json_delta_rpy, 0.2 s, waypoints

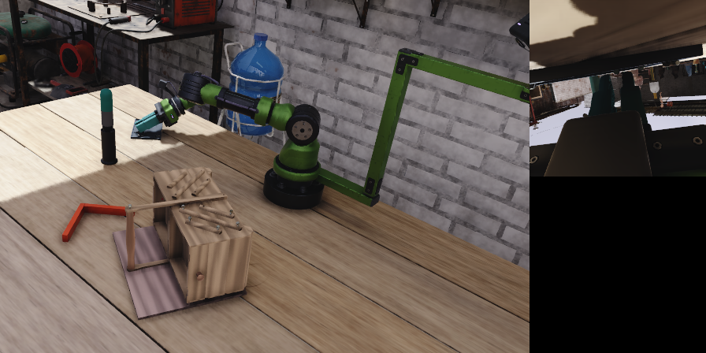R 92 -566 26, 76 -43 -48, 49 87 0, 12. Camera 1016 626 708, -71 -51 -49, -63 77 12

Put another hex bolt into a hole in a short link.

{"arm": {"position": {"x": 2.6, "y": -1.1, "z": -5.0}, "rotation": {"roll": 0.0, "pitch": 0.0, "yaw": -0.1}}}
